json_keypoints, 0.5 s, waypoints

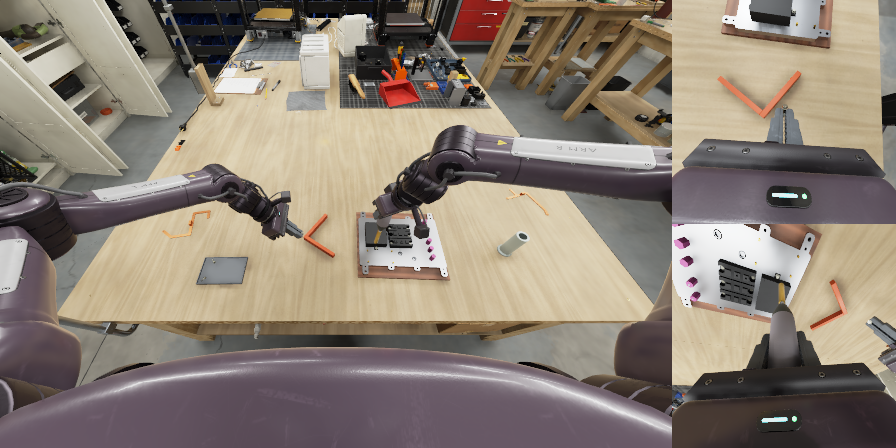R 513 -134 214, 35 18 -92, -39 92 3, 36. L 513 120 106, 0 -56 -83, -100 0 0, 3. Base. Head 0 55. Camera 129 0 712, 57 0 -82, 0 -100 0
{"right": {"points": [470.1, -155.5, 324.6, 523.3, -160.2, 213.6, 501.8, -108.7, 215.1]}, "left": {"points": [513.0, 187.2, 205.4, 501.9, 120.1, 105.9, 524.6, 120.2, 105.9]}, "base": [0.0, 0.0, 0.000], "head": [-0.002, 0.959]}

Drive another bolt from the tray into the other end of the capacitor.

{"right": {"points": [479.6, -135.8, 323.5, 525.6, -65.5, 237.3, 516.2, -50.6, 246.7]}, "left": {"points": [513.1, 186.8, 204.9, 503.3, 119.7, 105.3, 523.4, 119.8, 105.4]}, "base": [-0.1, 0.1, 0.001]}
